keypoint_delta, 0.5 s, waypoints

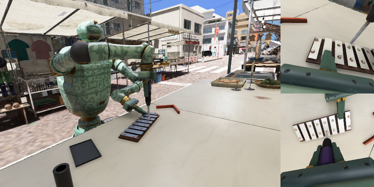R 29 193 731, 0 100 0, 44 0 90, 29. L 1 342 836, 79 47 -39, -43 -1 -90, 0. Base. Camera 374, -1 25 97, 100 5 0

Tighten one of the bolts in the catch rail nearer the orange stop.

R496501505504500509495500490 L502508500497508502497508502 B500500500
